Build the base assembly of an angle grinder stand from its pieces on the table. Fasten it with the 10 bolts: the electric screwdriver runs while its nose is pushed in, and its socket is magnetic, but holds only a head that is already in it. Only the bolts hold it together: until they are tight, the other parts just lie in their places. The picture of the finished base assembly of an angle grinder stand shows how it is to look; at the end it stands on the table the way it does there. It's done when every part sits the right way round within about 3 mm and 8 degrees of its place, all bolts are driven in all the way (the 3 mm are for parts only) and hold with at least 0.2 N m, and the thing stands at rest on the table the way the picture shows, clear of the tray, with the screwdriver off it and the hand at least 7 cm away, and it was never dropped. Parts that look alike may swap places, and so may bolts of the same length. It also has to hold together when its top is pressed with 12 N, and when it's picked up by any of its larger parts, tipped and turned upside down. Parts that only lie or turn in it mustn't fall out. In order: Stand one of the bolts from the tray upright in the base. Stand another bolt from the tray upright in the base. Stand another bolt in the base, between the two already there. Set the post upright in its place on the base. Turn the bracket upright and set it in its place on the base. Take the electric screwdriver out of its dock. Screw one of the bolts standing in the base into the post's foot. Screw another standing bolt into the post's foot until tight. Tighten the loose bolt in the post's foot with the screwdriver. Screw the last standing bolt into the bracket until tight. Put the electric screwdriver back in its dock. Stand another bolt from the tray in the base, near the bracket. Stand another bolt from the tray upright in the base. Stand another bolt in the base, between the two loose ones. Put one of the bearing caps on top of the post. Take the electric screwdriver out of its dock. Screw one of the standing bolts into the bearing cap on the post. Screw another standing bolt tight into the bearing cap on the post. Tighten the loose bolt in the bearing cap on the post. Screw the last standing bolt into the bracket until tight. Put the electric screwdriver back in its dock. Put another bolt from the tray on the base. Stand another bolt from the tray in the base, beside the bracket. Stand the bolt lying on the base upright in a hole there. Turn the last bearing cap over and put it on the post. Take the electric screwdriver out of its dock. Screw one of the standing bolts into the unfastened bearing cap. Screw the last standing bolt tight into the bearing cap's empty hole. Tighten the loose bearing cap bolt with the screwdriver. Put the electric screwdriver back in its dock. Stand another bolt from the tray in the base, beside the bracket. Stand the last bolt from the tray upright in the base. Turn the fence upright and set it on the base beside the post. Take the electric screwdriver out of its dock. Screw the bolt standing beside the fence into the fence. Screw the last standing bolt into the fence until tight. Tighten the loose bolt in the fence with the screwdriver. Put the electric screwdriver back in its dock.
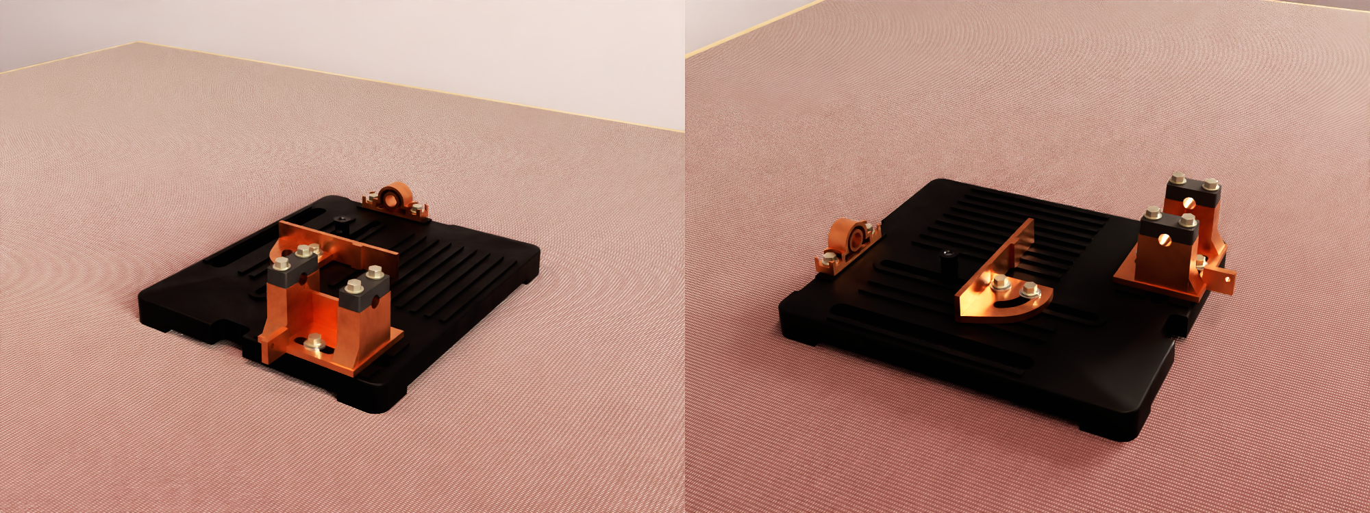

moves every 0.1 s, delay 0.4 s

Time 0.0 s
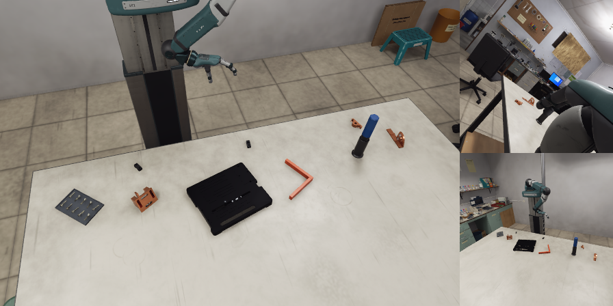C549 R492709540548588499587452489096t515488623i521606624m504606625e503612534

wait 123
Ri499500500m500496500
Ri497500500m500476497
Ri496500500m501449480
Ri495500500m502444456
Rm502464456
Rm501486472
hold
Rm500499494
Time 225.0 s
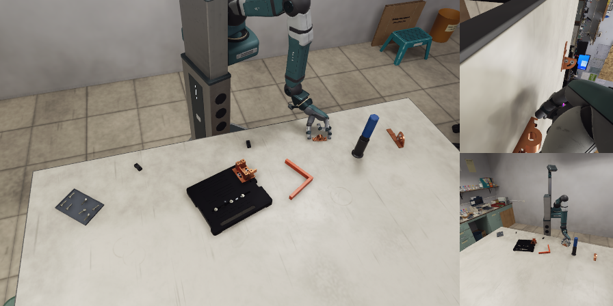C549 R597756495501559419600502502048t515504625i515590626m506543571e559633543

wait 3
R500499500
R500495500
R500489500
R500481500
R500477500
R500480500
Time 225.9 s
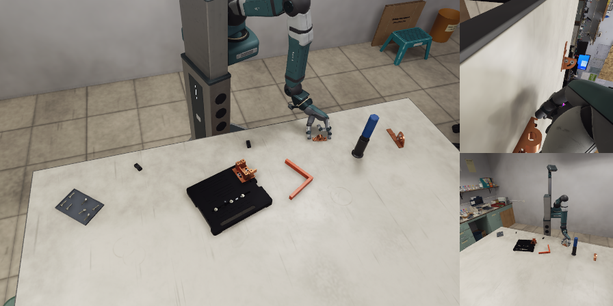C549 R597755495501559419600502502048t515504625i515590626m506543574e559632544

R500487500
R500494500
hold
hold
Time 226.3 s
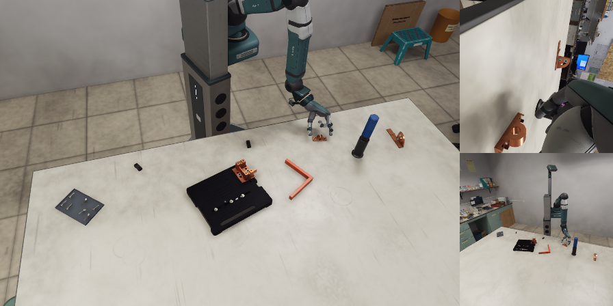C549 R597748495501559419600502502048t515504625i515590626m506543574e556625547

hold
hold
hold
hold
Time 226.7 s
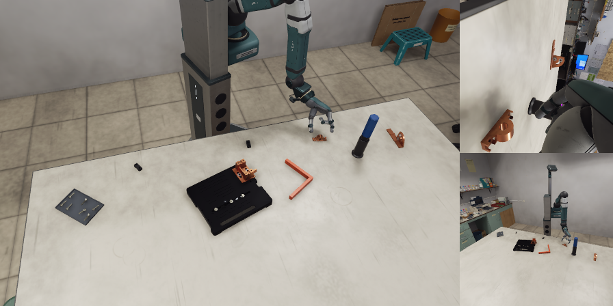C549 R597745495501559419600502502048t515504625i515590626m506543574e556624547

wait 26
Rt500499500i500501500m500500503
Rt500495500i503506500m499503518
Rt500489500i506510500m498518539
Rt500486499i506511500m499551547
Rt500489498i506508499m501555534
Ri503506498m502544513
Ri502504499m502522500
hold
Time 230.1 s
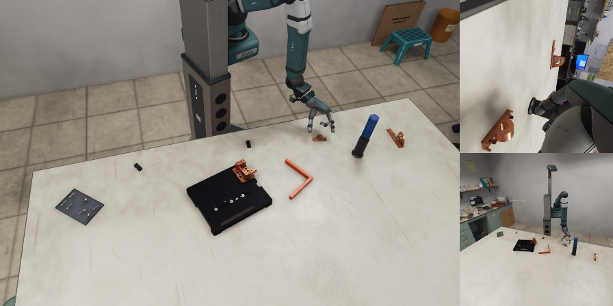C549 R597745495501559419600502502071t515493625i520600626m504559613e556624547

hold
Rm500502500
hold
hold
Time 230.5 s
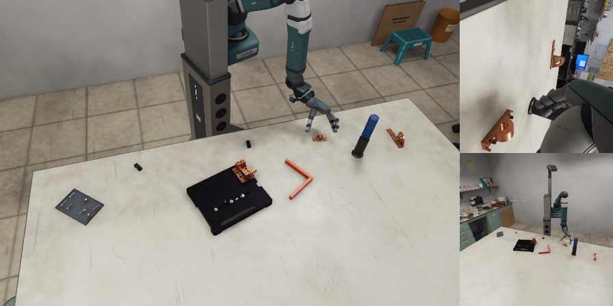C549 R597745495501559419600502502096t515488623i524607624m507605625e556624547

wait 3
R499500499501501499500t500501500i500499500m500499500
R498500499502502499500
R497500499503503498500t500502501i500498501m500497500
R496499498506505496500
R494499496509508494500t500504501i500496501m500496500
R493498495511510492500m500497500
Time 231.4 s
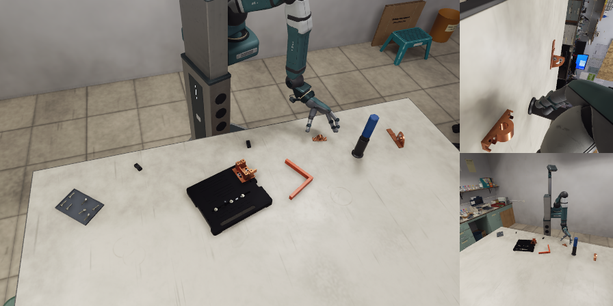C549 R597745495501560420600501501096t515488623i524605624m507606625e556624547

R492498495511511491500t500505501i500495500m500495500
R491498495511511492500t500509502i500496501
R491499495511511492500t500519503i500492502m500491501
R491499496512512491500t501533500i499485502m500485500
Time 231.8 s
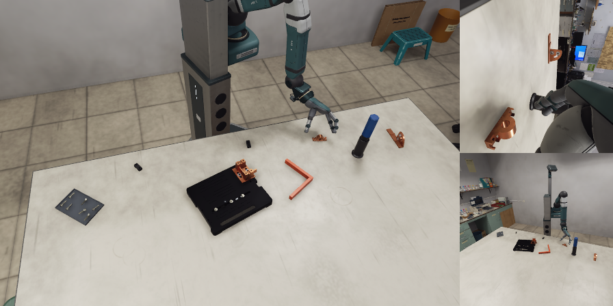C549 R595746494498567426600495493096t515491624i524602625m507603625e553622547

R490499495511512491500t501530499i499485502m500486500
R490499495511512492500t502530494i499484499m500485498
R490499494511512492500t499489499i501497498m500496500
R490499494511513491500t499474500i501509498m500507500
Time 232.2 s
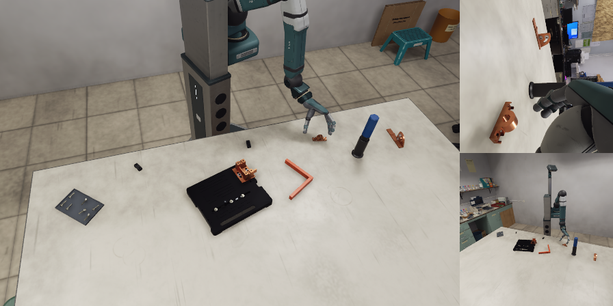C549 R591745493496579438596485475076t515504626i524595627m507596626e550620546

R489499495510513491500t499474501i501509499m500507501
R489499495510513491500m500505500
R489499495510513492500t500499499i500498499m500498500
R490498495510513492500
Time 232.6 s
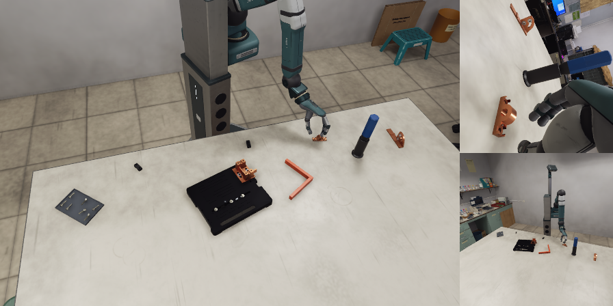C549 R587745491497588452587479456040t516526624i523580626m507581625e547618545

R489498495510513491500t500504500i500496500m500495500
R489499495509513491500t500508500i500497500
R490500495509513491500t501519499i500492500m500492499
R490500495509514491500t502531494i499485499m499486497
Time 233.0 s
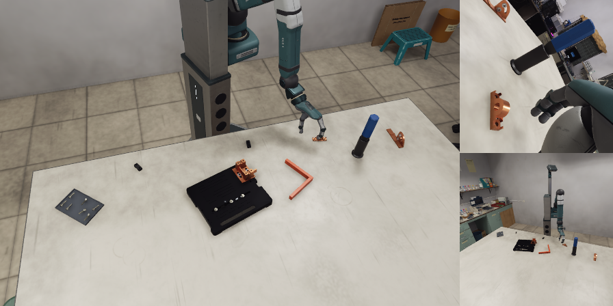C549 R583745490501594466575477438065t515507624i524586625m507587625e544617544

R489499495509514491500t502530492i499483498m499484496
R489499495509514492500t499491501i501500500m500500501
R489500495509514492500t498482504i501504501m501504502
R489501495509514491500
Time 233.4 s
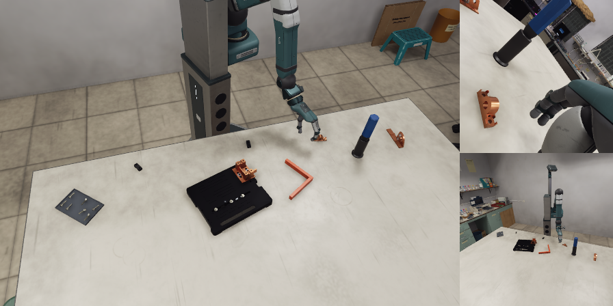C549 R579745489508597478558478422046t516519624i523580625m506580625e541616543

R489501495508514491500t499495501i500499500m500498501
R488500495508514491500t500501500
R488500495508514492500t500504500i500495500m500496500
R488500495508515492500t501509499i500497500m500498499
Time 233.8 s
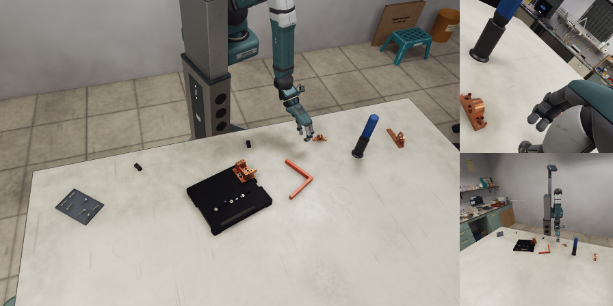C549 R576745487517598489538483409038t515522624i524575625m506575625e538615542

R489500496508514492500t501518497i499493499m500494498
R490500497507513492500t503529491i499487497m499488496
R491500498505511493500t503527490i499486496m499487495
R494500498504508495500t502518493i499489497m500489497
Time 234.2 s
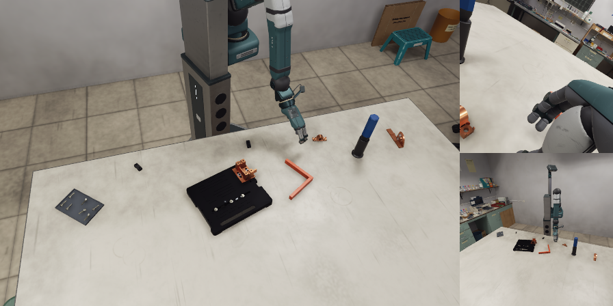C549 R571745485529596496514492401034t515523624i524571625m506572625e535615541

R496500498502504498500t498479507i501507503m501506504
R498500499501502499500
hold
hold
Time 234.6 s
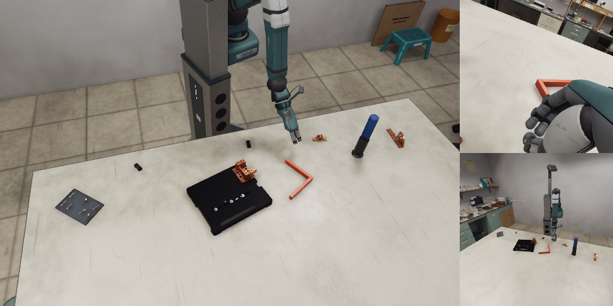C549 R568745485537593498499498400000t518550616i523559622m506560621e533614540

Ri500501500
hold
hold
hold
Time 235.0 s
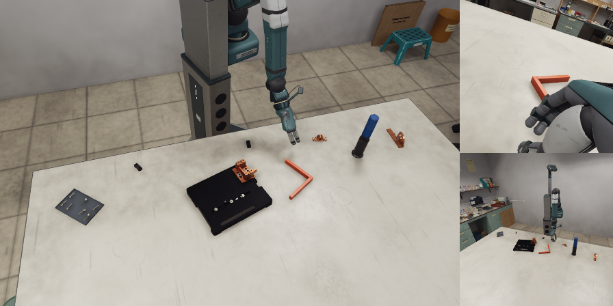C549 R568745484539592498496500400024t515528624i524567626m507567625e533614540

B507500500
B522500500
B538500500
B547500500
B547500500
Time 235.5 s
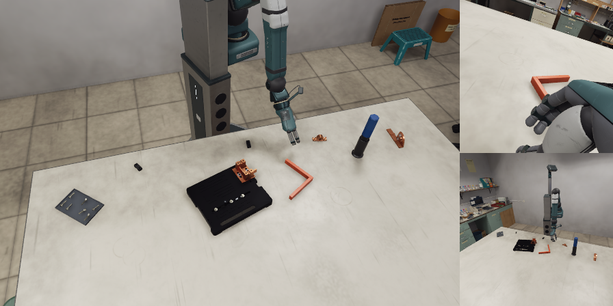C549 R569745485539592499496500400027t515526625i524567626m507567625e534614540

B538500500
B521500500
hold
hold
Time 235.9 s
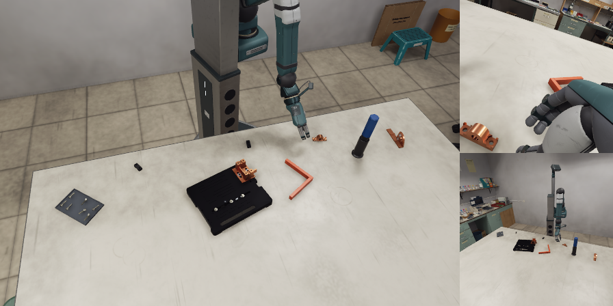C549 R583745494538592498496500400027t515526625i524567626m507567625e548614549

hold
hold
hold
hold
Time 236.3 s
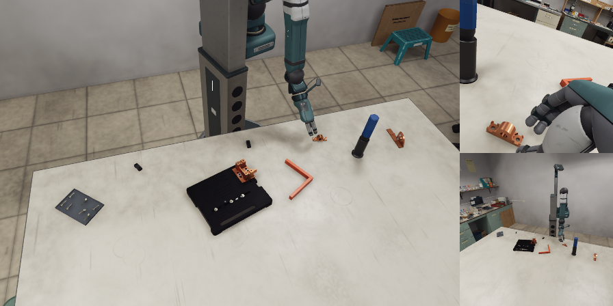C549 R587745496539592499496500400027t515526625i524567626m507567625e553614552

hold
hold
hold
hold
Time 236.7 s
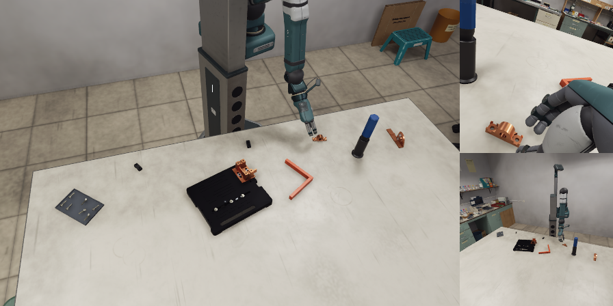C549 R587745497539592498496500400027t515526625i524567626m507567625e553614552

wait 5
R501499500
hold
R501500501
hold
hold
hold
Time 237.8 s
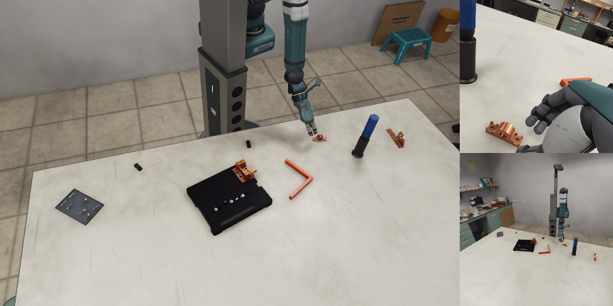C549 R587745497539592499496500400027t515526625i524567626m507567625e553614552

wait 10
R502499499500499500500
R506499497
R512500494500498500500
R517502492501497501500
R518505492501497501500
R513512494
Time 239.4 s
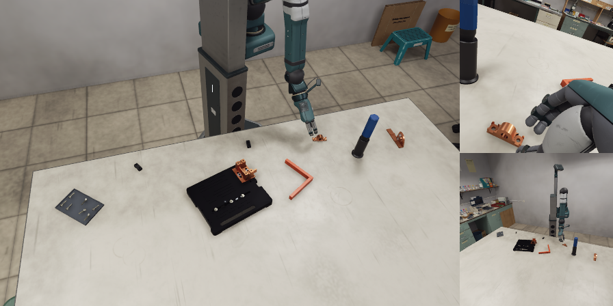C549 R588745496539592499497500400027t515526625i524567626m507567625e553614553

R508517497500499500500
R505518499500499500500
R503515500
R502511500
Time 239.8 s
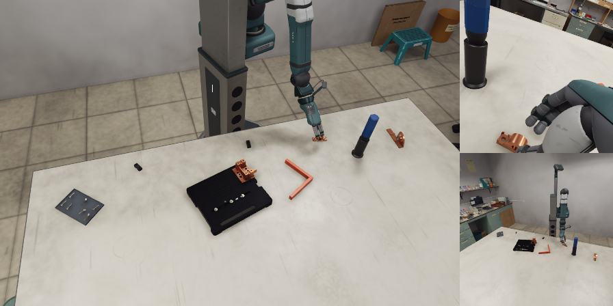C549 R595747493538593501501501400027t515526625i524567626m507567625e556618551

R501507501
hold
hold
hold
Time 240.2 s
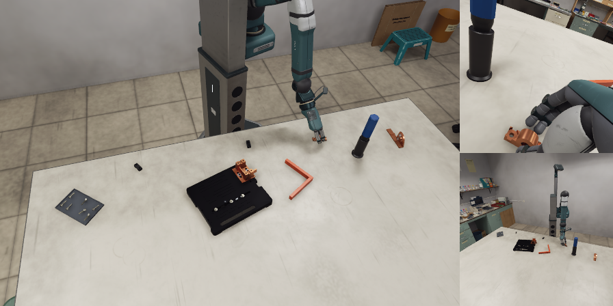C549 R596754493538593502502501400027t515526625i524567626m507567625e559623548

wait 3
Rt500506500i500494500m500495500
hold
Rt500506500i500494500m500494500
Rt500505500i500494500m500494500
Rt500505500i500494500m500494500
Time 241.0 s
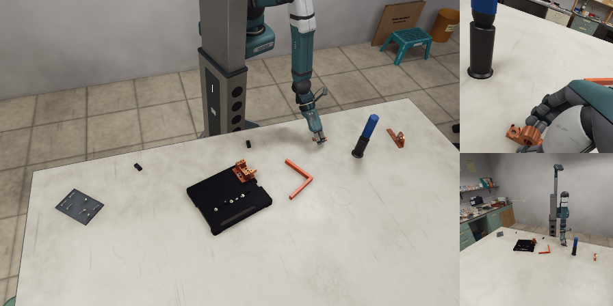C549 R596754493538593502502501400025t515527625i524567626m507567626e559624548

Rt500505500i500494500m500494500
Rt500504499i499498499m500498499
Rt500509497i499497498m499497498
Rt501513495i499495497m499495496
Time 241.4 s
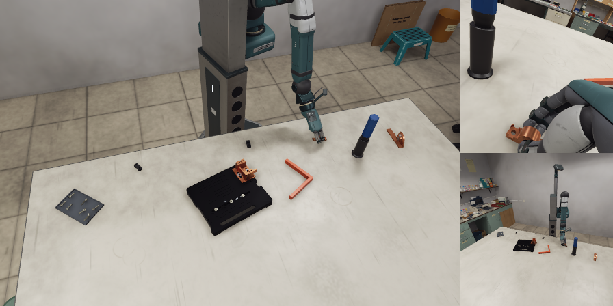C549 R596754493538593502502501400012t516533625i524559626m507560626e559624548

hold
Rt501513496i499492498m500493497
hold
hold
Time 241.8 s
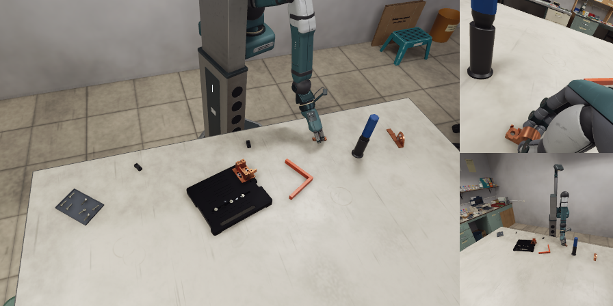C549 R596754493538593502502501400010t515534625i524559626m506559626e559624548

Rm499494498
hold
hold
hold
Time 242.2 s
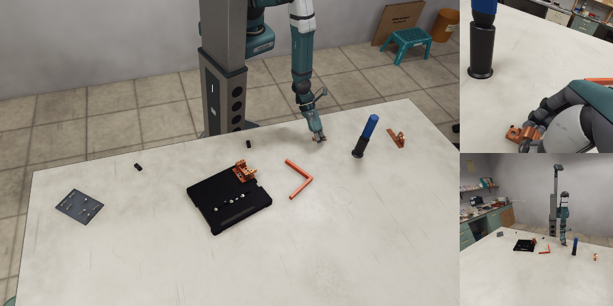C549 R596754493538593502502501400010t515534624i524558626m507559625e559624548

hold
R500497500
R499492500
R499483500
R500475500
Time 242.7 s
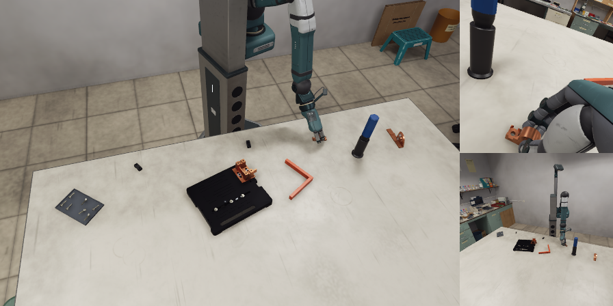C549 R596754493538593502502501400010t515534624i524558626m506559626e559624548

R500476500
R500482500
R500490500t502513496
hold
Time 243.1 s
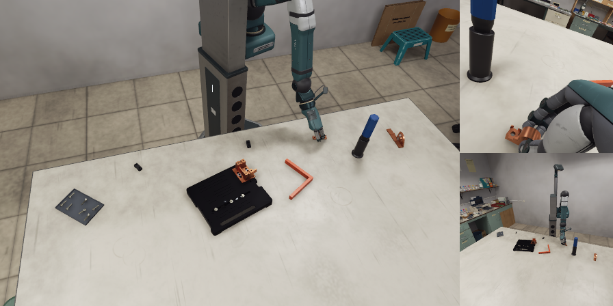C549 R596750493538593501501501400010t515534624i524558626m506559626e557619551

hold
hold
hold
hold
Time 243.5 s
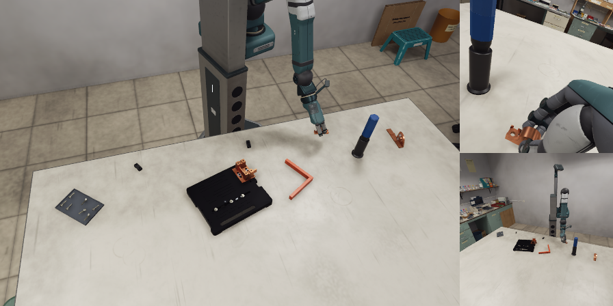C549 R596743493538593501501501400010t515534624i524558626m506559626e556615553

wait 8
B500500502
R502500502500499500500 B500500507
R505500504 B500500510
R505500504500499500500
R501500501 B501500502
R497500497
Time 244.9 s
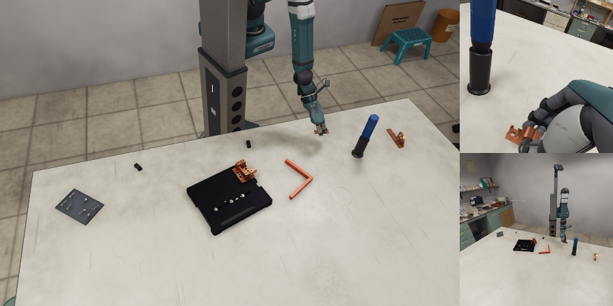C549 R597743493538593502502501400010t515534624i524558626m506559626e556615554

R496500497500501500500
R496499497 B501500495
R494499496500502500500 B501500491
R494500495 B500500491
